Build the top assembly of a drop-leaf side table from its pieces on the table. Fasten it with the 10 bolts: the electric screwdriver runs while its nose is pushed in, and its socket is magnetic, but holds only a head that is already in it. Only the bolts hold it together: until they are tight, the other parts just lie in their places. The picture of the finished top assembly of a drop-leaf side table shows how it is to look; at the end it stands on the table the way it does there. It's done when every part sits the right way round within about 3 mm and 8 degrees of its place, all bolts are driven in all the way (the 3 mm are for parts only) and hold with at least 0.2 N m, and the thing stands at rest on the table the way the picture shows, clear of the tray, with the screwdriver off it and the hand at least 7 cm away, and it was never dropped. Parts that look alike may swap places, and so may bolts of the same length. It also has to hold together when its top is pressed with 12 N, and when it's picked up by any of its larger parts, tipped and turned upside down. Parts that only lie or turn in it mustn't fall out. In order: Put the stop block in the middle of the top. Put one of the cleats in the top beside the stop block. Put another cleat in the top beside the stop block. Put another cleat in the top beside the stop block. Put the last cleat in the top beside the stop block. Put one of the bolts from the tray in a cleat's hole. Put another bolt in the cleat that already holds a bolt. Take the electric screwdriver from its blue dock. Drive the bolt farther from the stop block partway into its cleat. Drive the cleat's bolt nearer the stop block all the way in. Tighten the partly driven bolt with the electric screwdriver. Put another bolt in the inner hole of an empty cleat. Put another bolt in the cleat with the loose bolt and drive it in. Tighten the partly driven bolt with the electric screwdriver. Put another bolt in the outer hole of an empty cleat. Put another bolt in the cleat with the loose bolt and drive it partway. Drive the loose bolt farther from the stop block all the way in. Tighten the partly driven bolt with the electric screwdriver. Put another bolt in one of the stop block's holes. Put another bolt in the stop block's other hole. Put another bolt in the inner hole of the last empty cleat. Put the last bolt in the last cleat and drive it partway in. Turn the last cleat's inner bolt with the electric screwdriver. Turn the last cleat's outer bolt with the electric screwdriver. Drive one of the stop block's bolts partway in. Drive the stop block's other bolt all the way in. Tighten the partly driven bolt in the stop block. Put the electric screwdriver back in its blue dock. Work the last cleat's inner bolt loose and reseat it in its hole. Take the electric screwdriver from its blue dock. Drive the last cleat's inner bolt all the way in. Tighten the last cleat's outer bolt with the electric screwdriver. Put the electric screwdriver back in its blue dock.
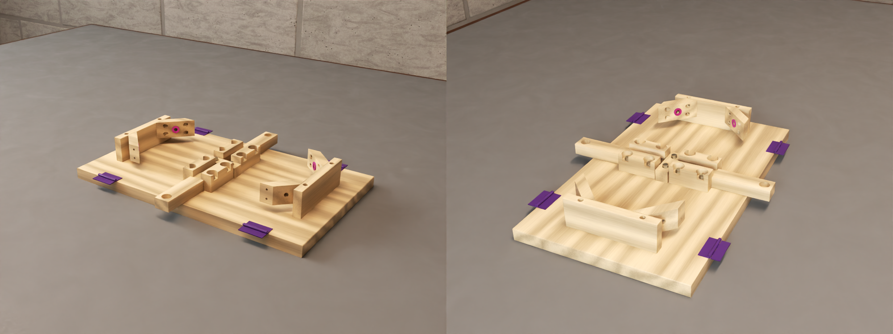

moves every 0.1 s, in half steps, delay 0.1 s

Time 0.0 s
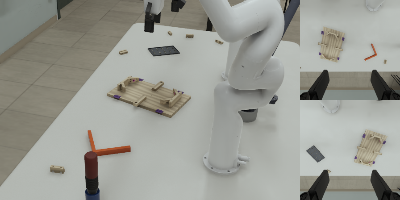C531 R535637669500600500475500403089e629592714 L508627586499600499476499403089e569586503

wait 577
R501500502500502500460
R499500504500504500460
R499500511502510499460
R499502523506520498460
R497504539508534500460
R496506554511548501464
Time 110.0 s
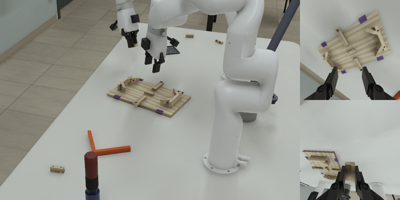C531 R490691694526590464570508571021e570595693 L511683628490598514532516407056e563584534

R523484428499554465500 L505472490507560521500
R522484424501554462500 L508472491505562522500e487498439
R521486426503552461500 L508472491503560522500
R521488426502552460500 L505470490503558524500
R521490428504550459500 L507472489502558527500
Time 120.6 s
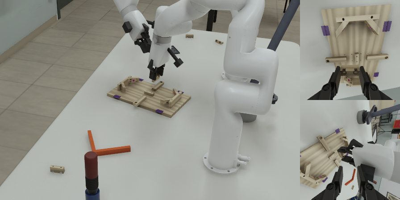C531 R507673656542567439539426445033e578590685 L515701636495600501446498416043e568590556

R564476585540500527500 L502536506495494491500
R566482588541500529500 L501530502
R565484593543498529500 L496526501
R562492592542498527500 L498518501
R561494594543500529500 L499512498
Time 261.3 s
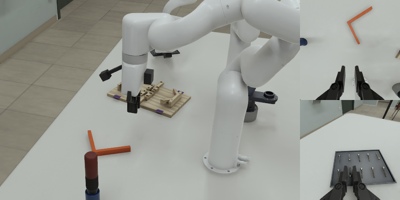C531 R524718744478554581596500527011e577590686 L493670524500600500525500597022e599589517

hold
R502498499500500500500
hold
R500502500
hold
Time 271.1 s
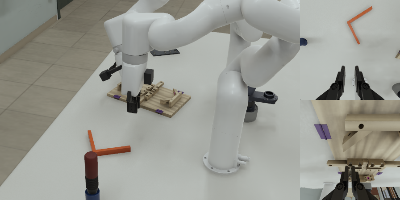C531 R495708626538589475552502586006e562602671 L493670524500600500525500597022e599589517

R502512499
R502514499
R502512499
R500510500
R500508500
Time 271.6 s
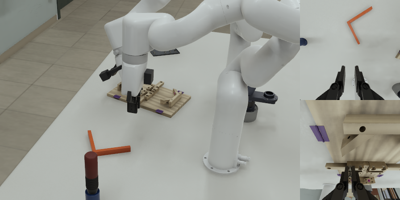C531 R496711626538589475552502586006e561603670 L493670524500600500525500597022e599589517

R500510500
R499506498
R499506498
hold
R500502500
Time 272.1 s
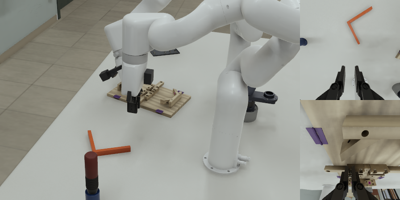C531 R496713626538589475552502586006e560604670 L493670524500600500525500597022e599589517

hold
hold
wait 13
R500500500500500500505
hold
hold
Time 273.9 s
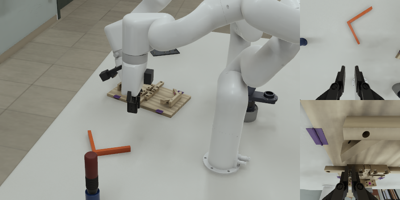C531 R496713626538589475552502586012e560604670 L493670524500600500525500597022e599589517

hold
hold
hold
hold
hold
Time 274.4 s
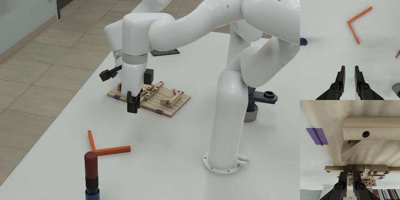C531 R496713626538589475552502586011e560604670 L493670524500600500525500597022e599589517

hold
hold
hold
hold
hold
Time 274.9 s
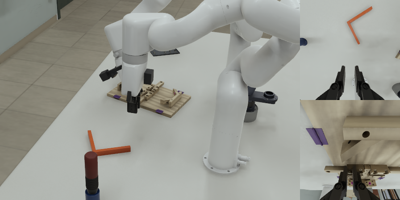C531 R496713626538589475552502586011e560604670 L493670524500600500525500597022e599589517

hold
hold
hold
hold
hold
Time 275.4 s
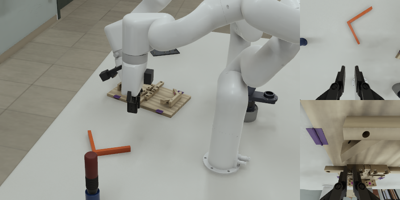C531 R496713626538589475552502586011e560604670 L493670524500600500525500597022e599589517

hold
hold
hold
hold
hold
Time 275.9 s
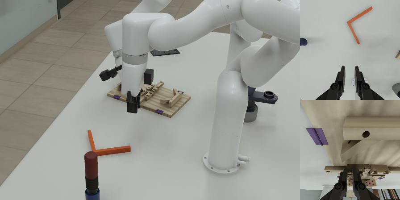C531 R496713626538589475552502586011e560604670 L493670524500600500525500597022e599589517

hold
hold
hold
hold
hold
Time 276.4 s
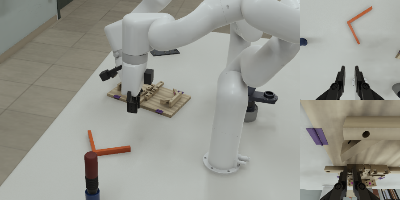C531 R496713626538589475552502586011e560604670 L493670524500600500525500597022e599589517

hold
hold
hold
hold
hold
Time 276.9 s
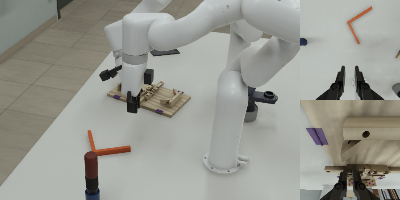C531 R496713626538589475552502586011e560604670 L493670524500600500525500597022e599589517

hold
hold
hold
hold
hold
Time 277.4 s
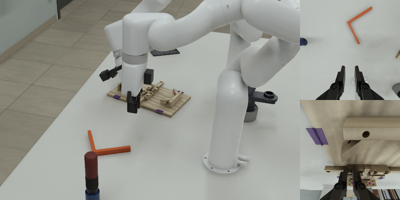C531 R496713626538589475552502586011e560604670 L493670524500600500525500597022e599589517

hold
hold
hold
hold
hold
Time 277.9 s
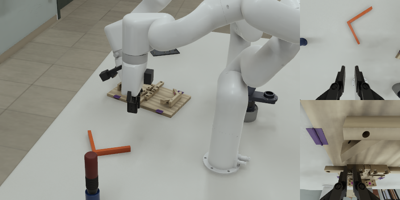C531 R496713626538589475552502586011e560604670 L493670524500600500525500597022e599589517

hold
hold
R500498500
R500494500
R500484500
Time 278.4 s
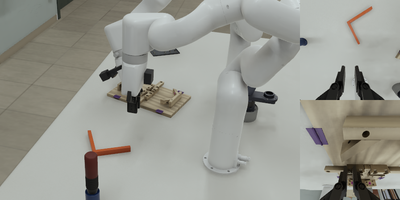C531 R496713626538589475552502586011e560604670 L493670524500600500525500597022e599589517

R501472502
R502464506498498501500
R503468516492492502500
R504476532487484506500
R509478556480474510500
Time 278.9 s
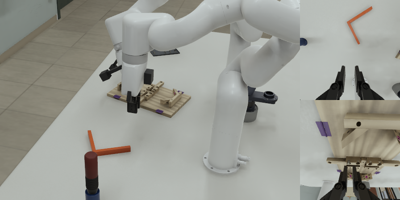C531 R497705631537589472545509589011e564600673 L493670524500600500525500597022e599589517

R509474575471464515500
R511476595466456517500
R514478605460450521500
R514480605460450525500
R516482604460450527500
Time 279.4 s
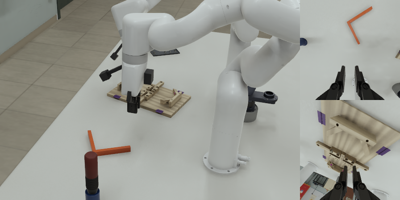C531 R500699653535585461506540591011e571594684 L493670524500600500525500597022e599589517

R518486605461452529500
R519488607462452531500
R522494602463452530500
R520496605462454533500
R518500605463456535500
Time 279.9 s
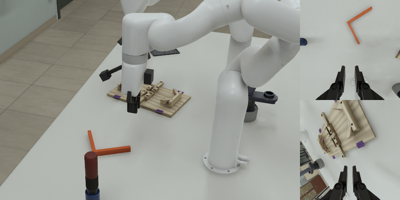C531 R506697683531578445452562561011e575592694 L493670524500600500525500597022e599589517

R517504606463456537500
R515506607464456539500
R517510608464458539500
R517510608465458542500
R519514607466458544500
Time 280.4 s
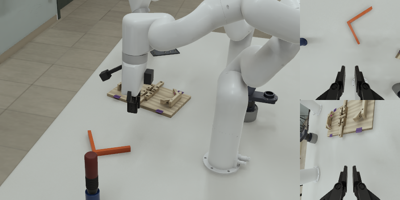C531 R510698708528570434418553521011e572598707 L493670524500600500525500597022e599589517

R518518603466460544500
R518522605464462545500
R518524603466466546500
R518526603468468546500
R515526588473472540500
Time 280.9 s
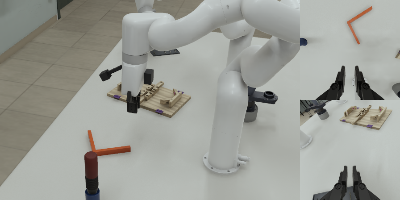C531 R515704735524560423403514481011e569612726 L493670524500600500525500597022e599589517

R508524567477478532500
R506526546486486521500
R504530526493492511500
R498530507497496505500
R499532503
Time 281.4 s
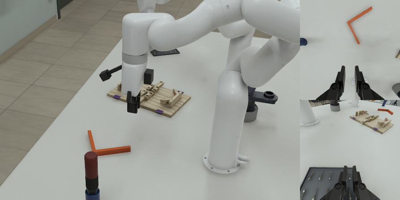C531 R516711746523554419405494468011e568624736 L493670524500600500525500597022e599589517

R500522500
R497510499e492502496
R500502500
hold
hold
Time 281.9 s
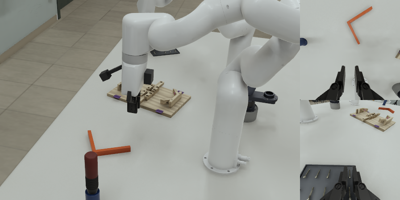C531 R516714746523554419405494469011e567625736 L493670524500600500525500597022e599589517

hold
hold
hold
R500500500
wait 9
R500502500
R500506500
R499512498
R497514499500498500500
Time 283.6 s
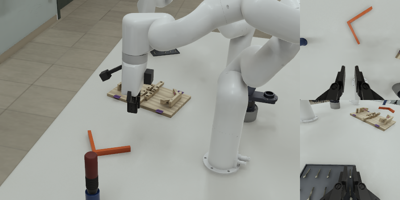C531 R516715746523555419405494469011e567626736 L493670524500600500525500597022e599589517

R497516499
R497516499
R499512498
R499506498
hold
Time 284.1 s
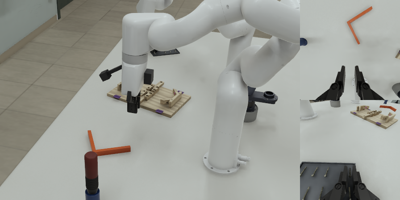C531 R516718745524554420405494468011e566628736 L493670524500600500525500597022e599589517

R499504498500500500489
hold
hold
hold
hold
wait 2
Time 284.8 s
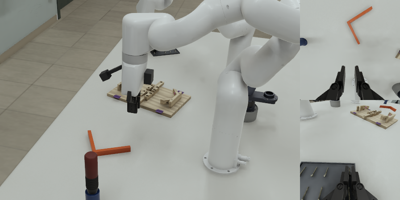C531 R516718745524554420406494468005e566628736 L493670524500600500525500597022e599589517

hold
hold
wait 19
R500502500
R502498499
R502492499
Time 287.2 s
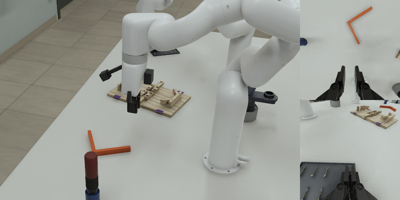C531 R516718745524554420406494468005e566628736 L493670524500600500525500597022e599589517

R502476499
R501464497499500498500
R497452499503502497500
R502510499500500500500
hold
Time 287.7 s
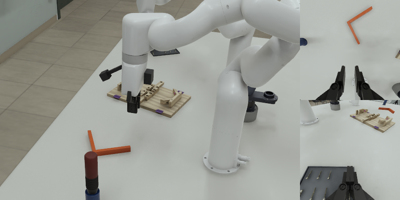C531 R516714745524555420405495468000e567624735 L493670524500600500525500597022e599589517

hold
hold
hold
hold
hold
